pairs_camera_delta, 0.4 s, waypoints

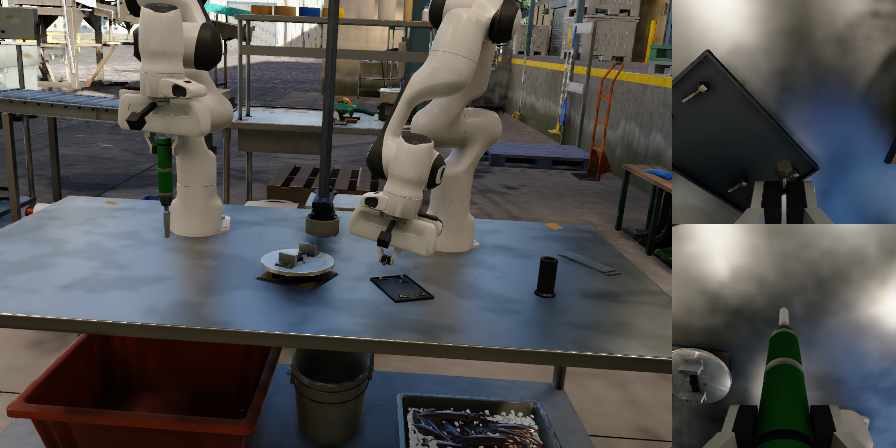R -357 -157 1377, -5 96 27, -94 -13 31, 30. L 116 78 1510, -21 94 25, -93 -27 24, 3. Camera 1309, 4 -96 -27

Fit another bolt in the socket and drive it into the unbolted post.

R: position x=+0 y=-1 z=+0 rotation rx=+0.0 ry=+0.0 rz=+0.1 grip=-30 | L: position x=-16 y=-30 z=-45 rotation rx=+11.1 ry=-35.0 rz=-0.3 grip=-3
